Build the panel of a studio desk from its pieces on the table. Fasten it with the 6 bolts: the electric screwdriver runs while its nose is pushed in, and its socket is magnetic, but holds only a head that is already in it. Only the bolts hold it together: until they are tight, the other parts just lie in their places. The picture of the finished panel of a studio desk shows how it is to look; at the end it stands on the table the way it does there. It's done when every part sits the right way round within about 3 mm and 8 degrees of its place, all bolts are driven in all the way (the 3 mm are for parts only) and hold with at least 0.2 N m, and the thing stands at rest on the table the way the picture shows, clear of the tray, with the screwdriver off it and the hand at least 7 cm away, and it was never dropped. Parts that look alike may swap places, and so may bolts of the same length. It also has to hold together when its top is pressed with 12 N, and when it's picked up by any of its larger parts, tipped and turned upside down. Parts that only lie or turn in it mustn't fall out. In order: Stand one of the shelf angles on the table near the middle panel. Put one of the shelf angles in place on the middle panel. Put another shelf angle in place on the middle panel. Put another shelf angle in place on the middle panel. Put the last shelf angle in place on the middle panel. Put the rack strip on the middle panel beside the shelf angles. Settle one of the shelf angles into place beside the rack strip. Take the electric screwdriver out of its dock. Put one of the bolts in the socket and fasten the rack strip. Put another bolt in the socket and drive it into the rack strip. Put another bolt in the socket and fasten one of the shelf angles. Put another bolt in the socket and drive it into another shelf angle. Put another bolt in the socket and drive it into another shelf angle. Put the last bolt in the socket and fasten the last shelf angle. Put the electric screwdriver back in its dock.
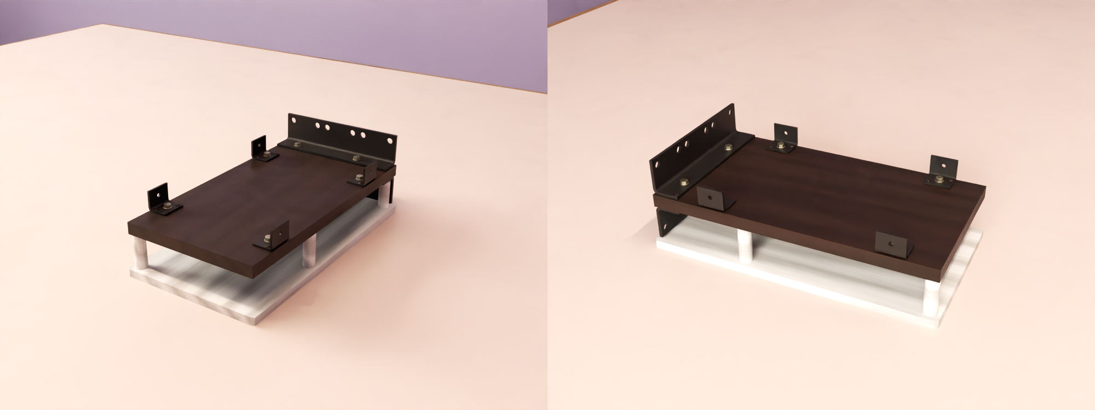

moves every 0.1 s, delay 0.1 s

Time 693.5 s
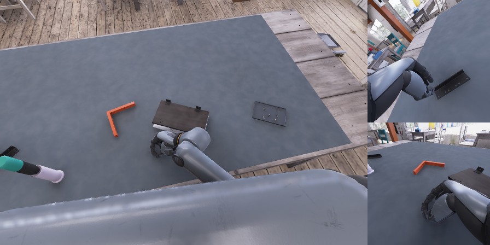C563 R473665302453580463450510586005t516531624i525562625m506544565r487542558e567617233 L309653286502600499581498442010t516467624i525440624m506440624r487460566e372550219

R502501501
R502500502t501504499
R502501502500500501500i500499500
R502501501i500499500
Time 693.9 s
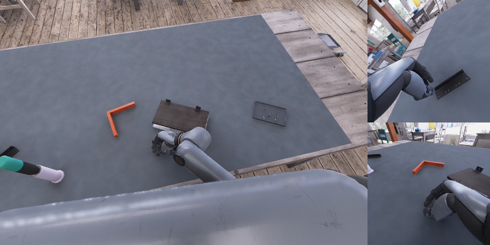C563 R473665302453580463450510586000t517538622i524555623m506544565r487542558e567617233 L308653286502600499581498442010t516467624i525440624m506440624r487460566e372550219

R500499499500500499500t500501500i500499500
Ri500499500
Rt500501500i500499500
Rt500501500i500499500
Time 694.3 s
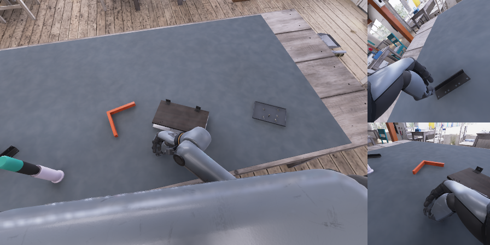C563 R473665302453580463450510586000t517539622i524554623m506544565r487542558e568617233 L308653286502600499581498442010t516467624i525440624m506440624r487460566e372550219

Rt500501500i500499500
hold
R500500500t500494501i501506501m500500503r500499503
Rt499485502i501514502m500499507r500499505
Rt499482501i501517501m500500509r500499506
Rr500500506
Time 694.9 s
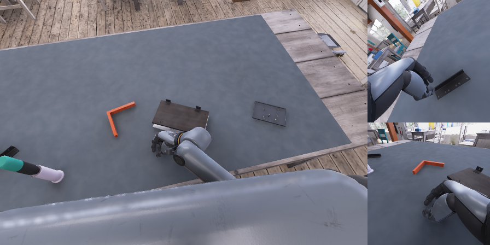C563 R473665302453580463450510586006t517531623i525563625m506543570r487541562e568617233 L309653286502600499581498442010t516467624i525440624m506440624r487460566e372550219

Rt500493500i501506500r500499504
hold
hold
hold
hold
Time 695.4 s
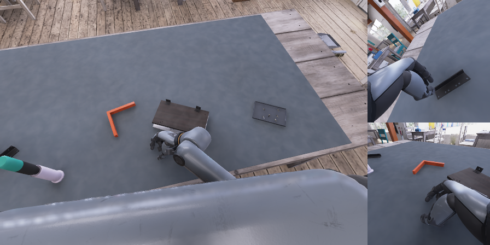C563 R473665302453580463450510586021t517520623i526572625m506544575r487540567e567617233 L308653286502600499581498442010t516467624i525440624m506440624r487460566e372550219

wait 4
R500491499
R499481497
R499477495
R499478496
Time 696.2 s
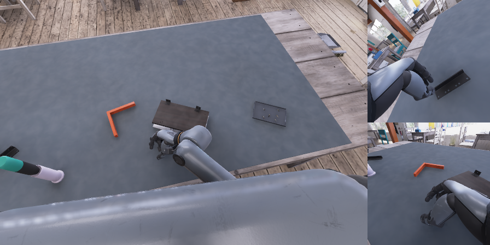C563 R473658301453581463450510586021t517520623i526572625m506544575r487540567e568616232 L308653286502600499581498442010t516467624i525440624m506440624r487460566e372550219

R499485498
hold
hold
hold
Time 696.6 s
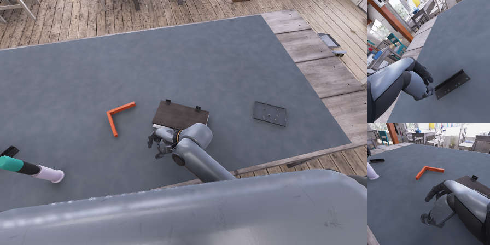C563 R473655301453580463450510586021t517520623i526572625m506544575r487540567e568616231 L309653286502600499581498442010t516467624i525440624m506440624r487460566e372550219

hold
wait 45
R499499501503495500500
R498498503507488499500
R498497505508484498500
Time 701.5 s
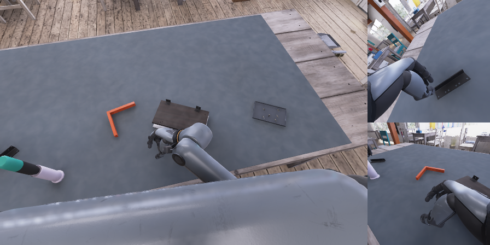C563 R472654301456582464445507583021t517520623i526572625m506544575r487540567e570617236 L309653286502600499581498442010t516467624i525440624m506440624r487460566e372550220

R498497505508484497500
R498497505508484497500
R498497504509484498500
R498497504509484498500
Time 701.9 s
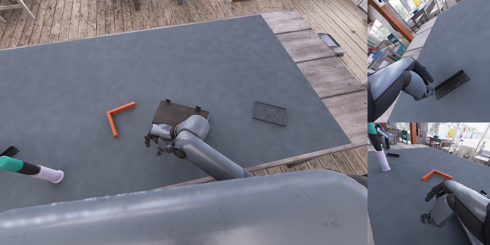C563 R472653303468588465427500568021t517520623i526572625m506544575r487540567e573616247 L308653286502600499581498442010t516467624i525440624m506440624r487460566e372550219

R498498505508484498500
R498498505508484498500
R498498504508484497500
R498497504509484497500
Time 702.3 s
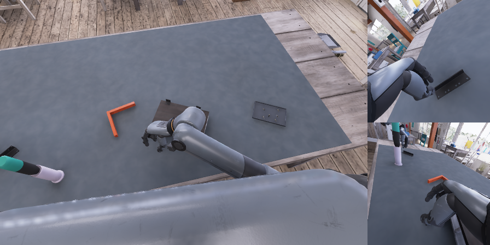C563 R471653305479593471412495548021t517520623i526572625m506544575r487540567e575615259 L308653286502600499581498442010t516467624i525440624m506440624r487460566e372550219

R498497504509484498500
R498498503508484498500
R498499504508484498500
R498498504508484498500
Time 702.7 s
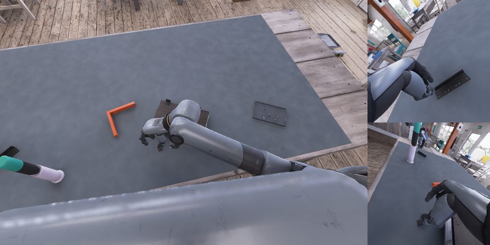C563 R471652307489597480403494524021t517520623i526572625m506544575r487540567e576612269 L308653286502600499581498442010t516467624i525440624m506440624r487460566e372550219

R498498504508484497500
R498498504509484497500
R498498504509484498500
R499501503507486498500
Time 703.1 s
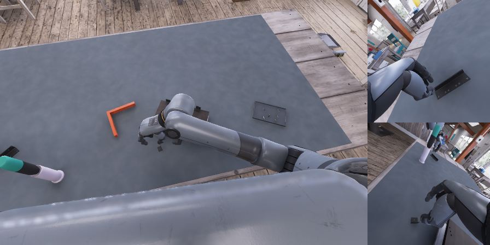C563 R470651309497600492400497499021t517520623i526572625m506544575r487540567e575608278 L309653286502600499581498442010t516467624i525440624m506440624r487460566e372550219

R499505502505489498500e496497509
R499505501503493499500
hold
hold
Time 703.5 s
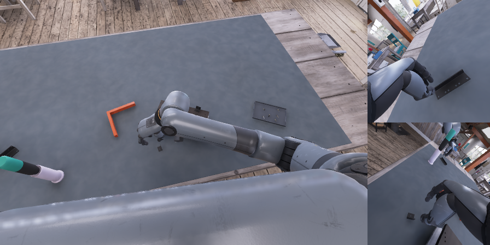C563 R470653310500600498401499485021t517520623i526572625m506544575r487540567e574607281 L309653286502600499581498442010t516467624i525440624m506440624r487460566e372550219

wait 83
Ri500501500
Rt500497501i500506501m500500504
Rt500487502i501515502m500504521
Rt500475500i503527500m500525541
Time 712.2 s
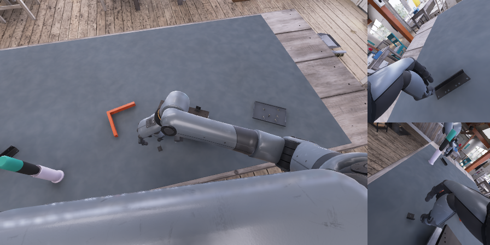C563 R470653310500600498401499485025t517518624i526575626m506544578r487540567e574607281 L308653286502600499581498442010t516467624i525440624m506440624r487460566e372550219

Rt500472498i503526498m500549543
Rt500479496m500557526
Ri501508498m500536508
Rm500519500
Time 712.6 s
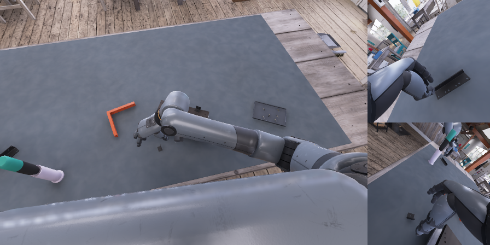C563 R470653310500600498401499485094t516489622i529604624m506596625r487540567e574607281 L308653286502600499581498442010t516467624i525440624m506440624r487460566e372550219

hold
hold
hold
R501500501t500507502i500498501m500498500
R502499503501493500500t500515502i499493501m500493500
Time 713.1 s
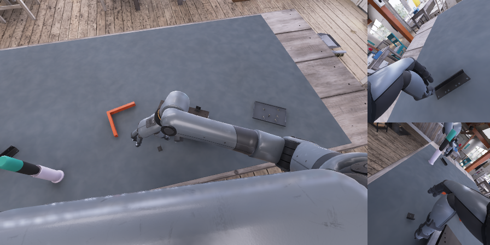C563 R470653310500600498401499485096t516487621i529605624m506607625r487540567e574607281 L309653286502600499581498442010t516467624i525440624m506440624r487460566e372550219

R504499505501484500500t500519502i499488501m500488500
R504503506500483500500t500514501i499488500m500488500
R503507505500487500500t500512500i499490499m500488500
R501506502500492500500t500513500i499490500m500488500
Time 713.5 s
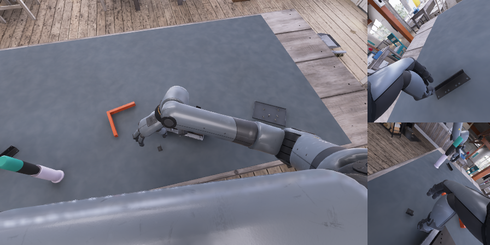C563 R471654312500600499406500466070t516506624i528591625m506594625r487540567e573604287 L308653286502600499581498442010t516467624i525440624m506440624r487460566e372550219

Rt500515500i499489500m500488500
Rt500512500i499488500m500488500
Rt500509500i499489500m500488500
Rt500509500i499488500m500488500
